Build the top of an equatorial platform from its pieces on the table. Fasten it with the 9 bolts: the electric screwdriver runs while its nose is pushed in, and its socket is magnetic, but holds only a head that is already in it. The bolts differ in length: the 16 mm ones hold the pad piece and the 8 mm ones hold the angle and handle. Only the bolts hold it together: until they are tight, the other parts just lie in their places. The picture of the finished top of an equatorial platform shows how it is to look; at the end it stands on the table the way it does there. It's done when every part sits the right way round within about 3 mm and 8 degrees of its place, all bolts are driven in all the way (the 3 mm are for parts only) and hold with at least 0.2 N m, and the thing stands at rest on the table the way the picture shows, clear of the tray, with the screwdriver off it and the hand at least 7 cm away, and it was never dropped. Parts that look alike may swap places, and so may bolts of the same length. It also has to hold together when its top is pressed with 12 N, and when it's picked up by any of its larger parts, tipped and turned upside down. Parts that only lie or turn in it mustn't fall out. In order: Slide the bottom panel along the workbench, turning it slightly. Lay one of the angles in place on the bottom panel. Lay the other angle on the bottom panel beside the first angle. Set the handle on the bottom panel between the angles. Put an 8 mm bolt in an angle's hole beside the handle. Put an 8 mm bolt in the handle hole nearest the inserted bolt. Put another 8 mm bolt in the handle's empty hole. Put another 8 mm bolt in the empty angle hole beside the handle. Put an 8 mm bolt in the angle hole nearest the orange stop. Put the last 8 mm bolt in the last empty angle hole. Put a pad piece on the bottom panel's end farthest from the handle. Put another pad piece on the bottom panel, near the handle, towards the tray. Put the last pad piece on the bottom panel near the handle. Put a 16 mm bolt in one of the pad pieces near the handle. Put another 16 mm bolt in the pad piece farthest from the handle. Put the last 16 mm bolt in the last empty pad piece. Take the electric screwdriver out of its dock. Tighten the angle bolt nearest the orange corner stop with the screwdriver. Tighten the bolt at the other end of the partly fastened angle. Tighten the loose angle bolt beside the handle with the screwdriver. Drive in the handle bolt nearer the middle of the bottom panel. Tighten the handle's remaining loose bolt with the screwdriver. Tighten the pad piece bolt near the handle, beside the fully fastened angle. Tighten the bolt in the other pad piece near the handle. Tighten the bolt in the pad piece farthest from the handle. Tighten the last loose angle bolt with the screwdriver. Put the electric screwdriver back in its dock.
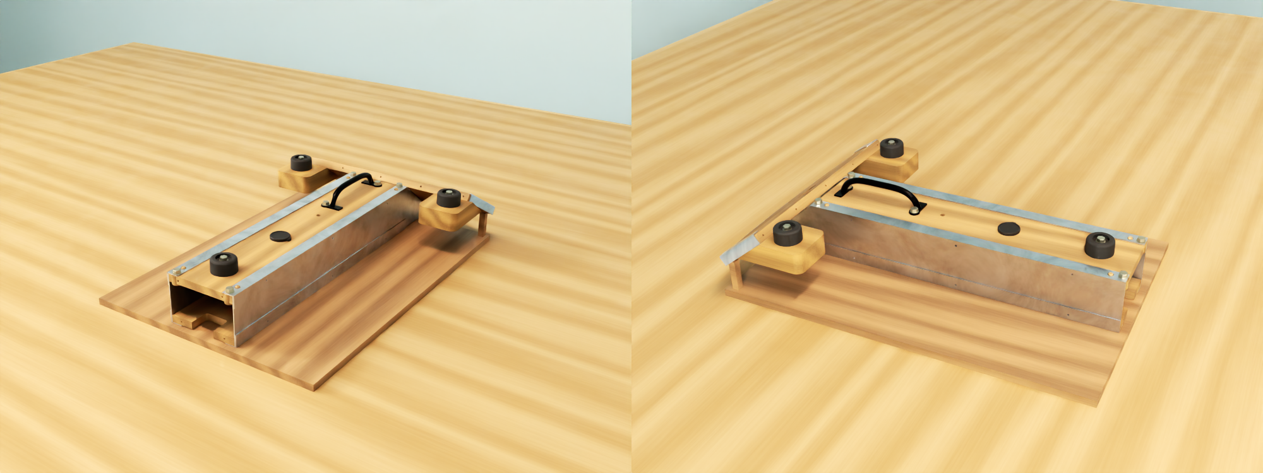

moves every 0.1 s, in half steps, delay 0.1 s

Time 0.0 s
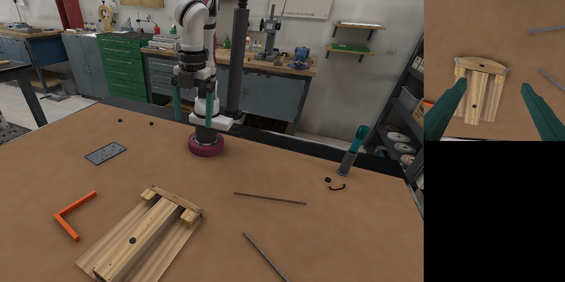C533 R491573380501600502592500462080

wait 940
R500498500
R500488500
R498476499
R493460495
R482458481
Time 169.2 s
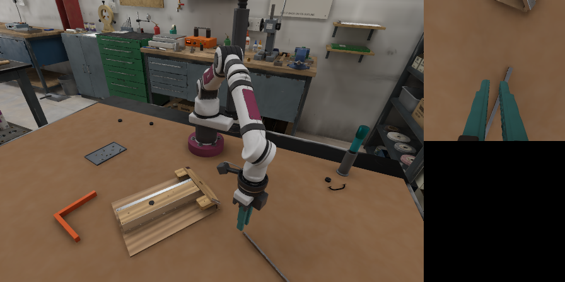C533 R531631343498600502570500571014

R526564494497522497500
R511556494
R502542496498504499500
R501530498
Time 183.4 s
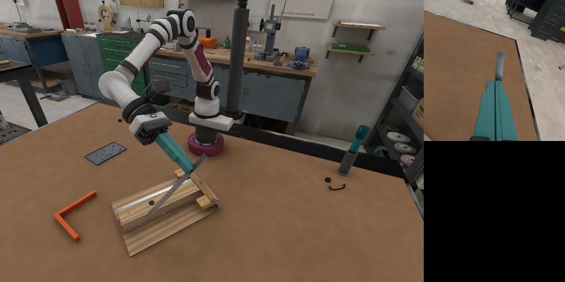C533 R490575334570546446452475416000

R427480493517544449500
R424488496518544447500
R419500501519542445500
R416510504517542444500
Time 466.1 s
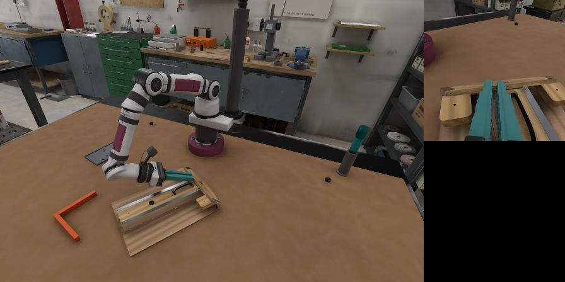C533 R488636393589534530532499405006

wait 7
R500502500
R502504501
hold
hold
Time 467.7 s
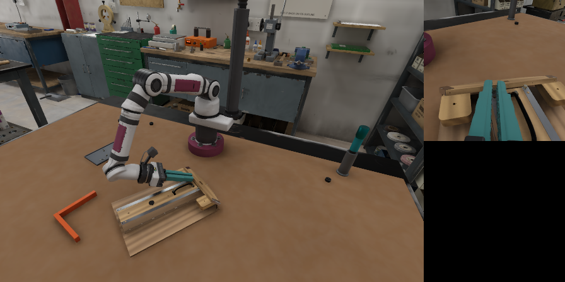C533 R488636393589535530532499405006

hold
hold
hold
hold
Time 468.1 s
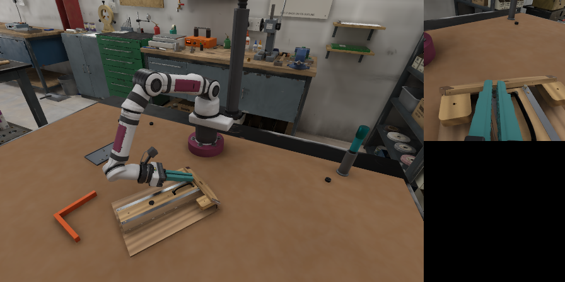C533 R488636393589535530532499405006

hold
hold
hold
hold
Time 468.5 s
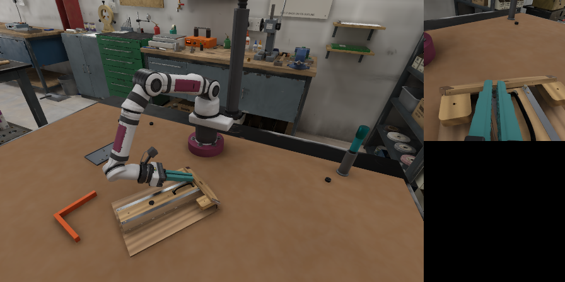C533 R488636393589535530532499405006

hold
hold
hold
hold
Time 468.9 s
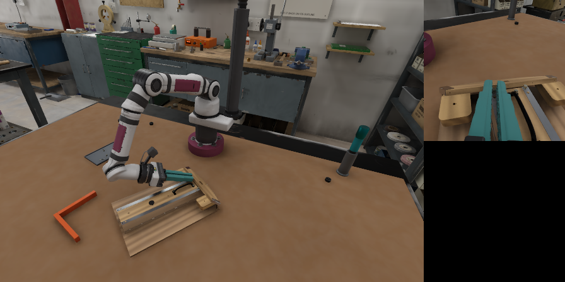C533 R488636393589535530532499405006

hold
hold
hold
hold
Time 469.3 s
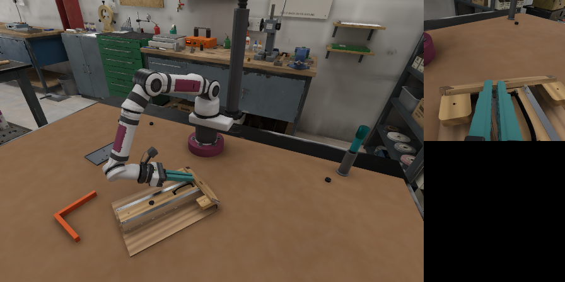C533 R488636393589535530532499405006

hold
hold
hold
hold
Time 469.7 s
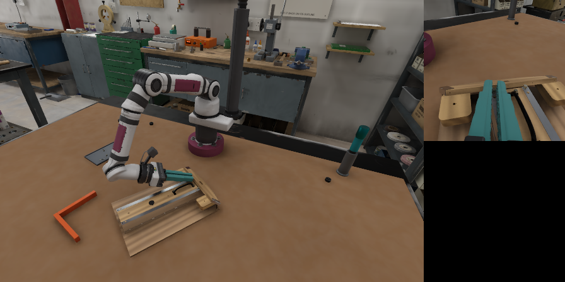C533 R488636393589535530532499405006

hold
hold
hold
hold
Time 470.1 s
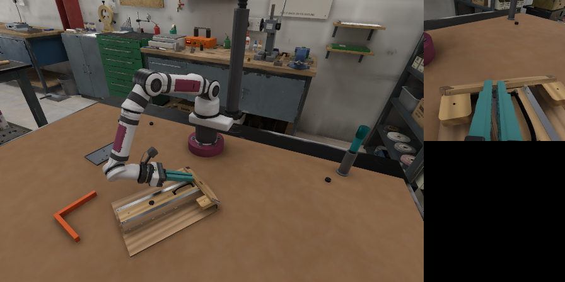C533 R488636393589535530532499405006

hold
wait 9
R500500500500500500504
hold
hold
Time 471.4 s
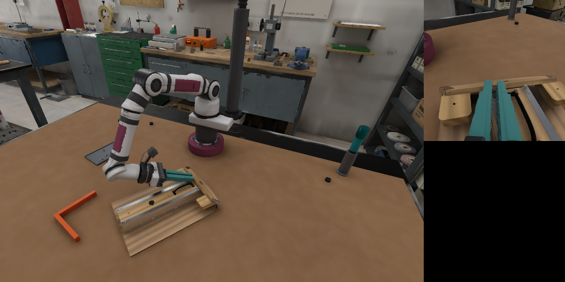C533 R488636393589535530532499405006

hold
hold
hold
R500496500
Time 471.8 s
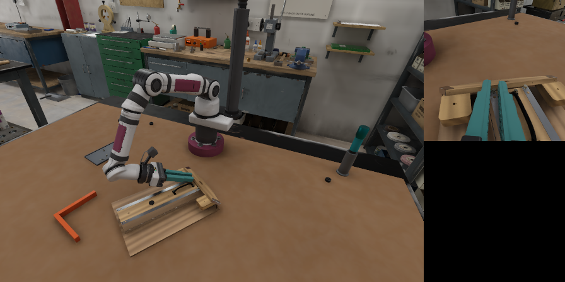C533 R488636393589535530532499405010

R496490498
R494476500
R489460500499500502500
R475454509500500506505
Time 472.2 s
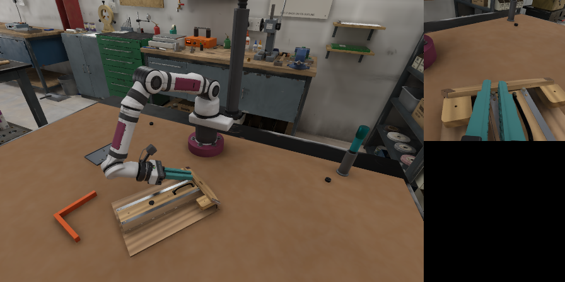C533 R488633393589535530532499405010

R445464522499504513500
R418480539498506521500
R404492549497506529500
R400498553497508533500
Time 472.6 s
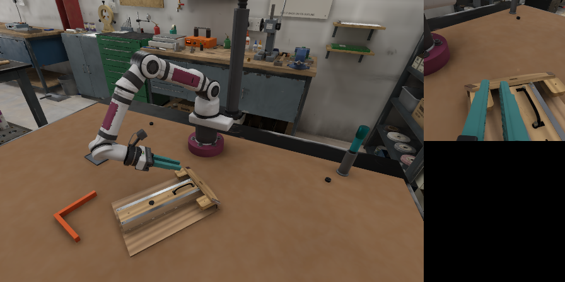C533 R477627397586543526529500404015

R399498555496508535500
R399500555497508538500
R399506555497508538500
R400508553497508538500
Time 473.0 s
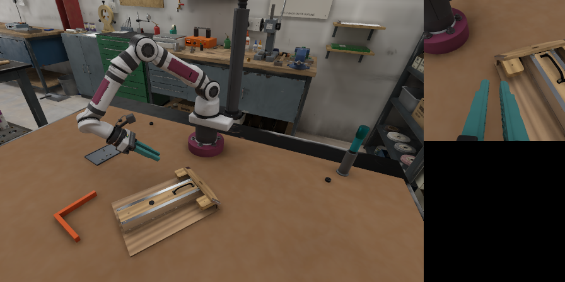C533 R454626410573566518521504402015

R403506555496508540500
R403504555495508539500
R401502556495510539500
R398500557496510540500
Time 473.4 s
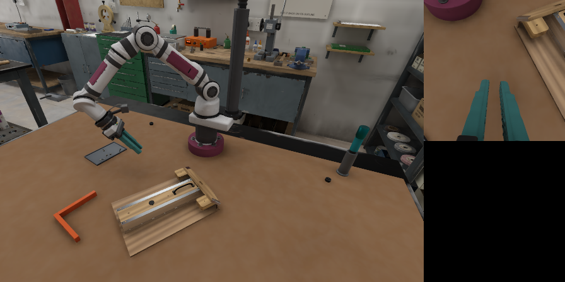C533 R433627421554583511513504401015

R397498559496510540500
R395498558496510540500
R396502556496510540500
R400512553498508540500
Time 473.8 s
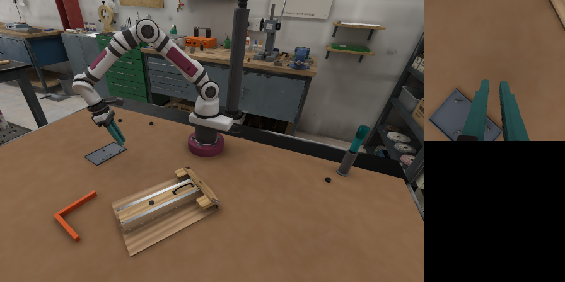C533 R412627432531595504504503400015

R404528549496508540500
R421548538496508535500
R452564521498506525500
R479570509499504517500
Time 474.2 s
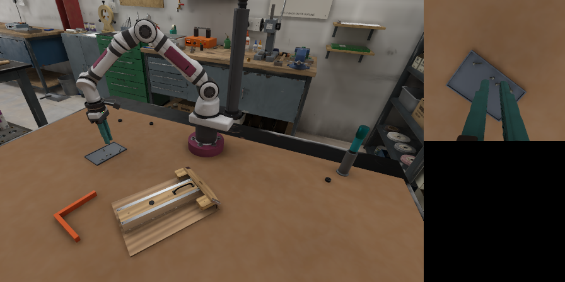C533 R394634441508600500498500400015

R493562501500502511500
R496546500
R498532499
R500520500
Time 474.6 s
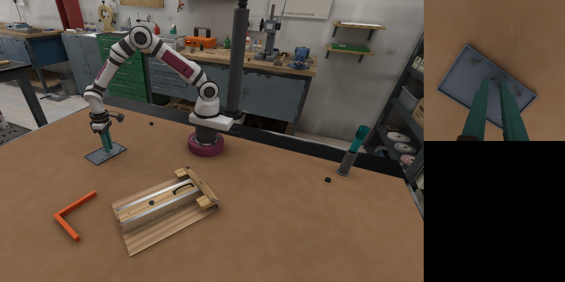C533 R393645442502600500496500400015

R501510498
hold
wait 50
R500502500
R501506503500502500500
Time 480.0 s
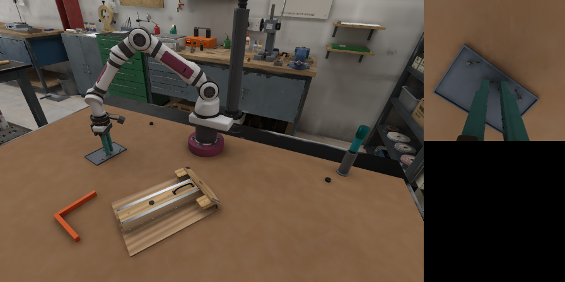C533 R393647442502600500496500400015

R501510503
R500510500
R500508500
R500508500
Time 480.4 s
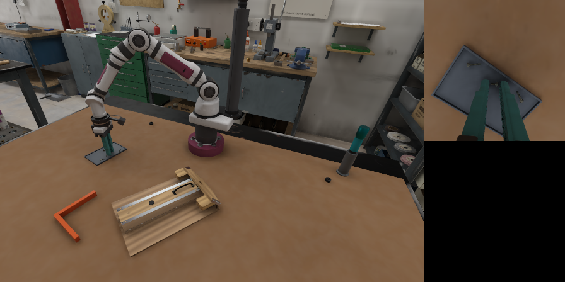C533 R393649442502600500496500400015

hold
hold
R500500500500500500497
hold
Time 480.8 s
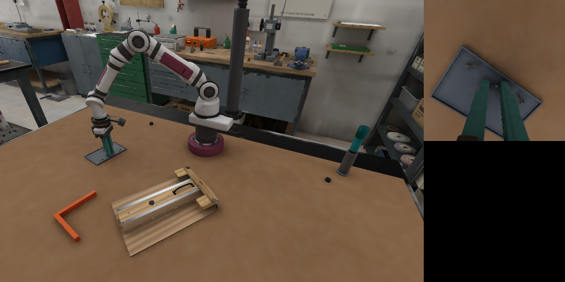C533 R393650442502600500496500400015

hold
R500500500500500500497
hold
hold
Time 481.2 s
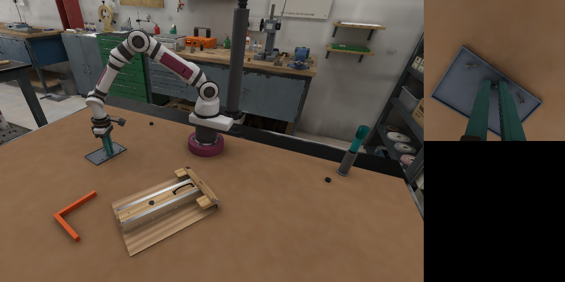C533 R393650442502600500496500400011

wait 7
R499494502
R498486504
R497488512
R496496520
R494506519
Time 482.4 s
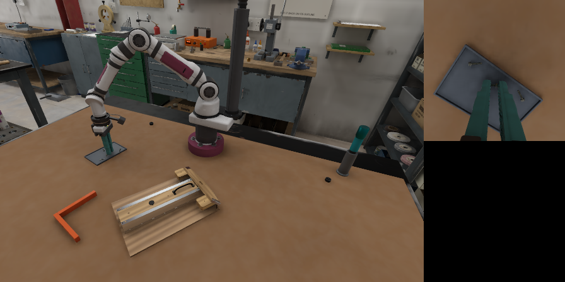C533 R393648443502600500496500400011

R497512512
R500510506
hold
hold
